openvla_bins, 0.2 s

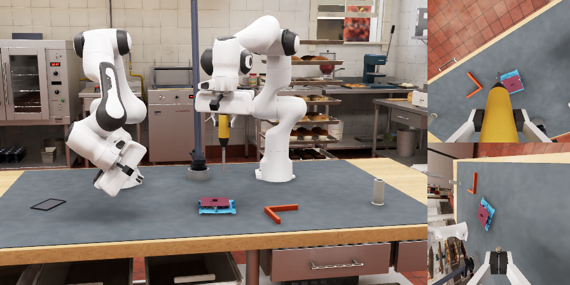R -260 125 1620, 76 57 31, -55 82 -17, 2. L 34 -65 1578, -2 99 15, -93 -8 35, 37. Camera 612, 0 -98 -20

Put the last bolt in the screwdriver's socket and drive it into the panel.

146 128 124 110 115 111 0 128 128 128 128 128 128 85
